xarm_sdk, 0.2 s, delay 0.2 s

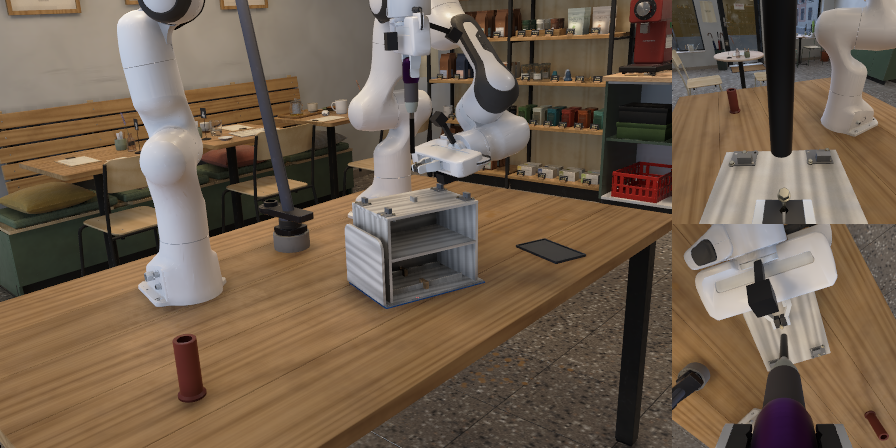R 434 10 1241, 1 1 -100, 80 -60 0, 36. L 438 28 1030, -34 -93 -16, -94 34 0, 2. Camera 1324 -1063 1343, -70 65 -30, 69 72 -6
right.set_servo_cartesian([433.6, 10.5, 1240.5, -180.0, -0.6, 53.0])
right.set_gripper_position(387)
left.set_servo_cartesian([437.8, 27.6, 1029.6, -180.0, -80.5, -110.2])
left.set_gripper_position(18)

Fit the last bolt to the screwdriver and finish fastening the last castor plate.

right.set_servo_cartesian([433.7, 10.8, 1240.5, -179.9, -0.7, 53.0])
right.set_gripper_position(283)
left.set_servo_cartesian([436.2, 21.6, 1029.6, -179.7, -80.5, -110.2])
left.set_gripper_position(0)
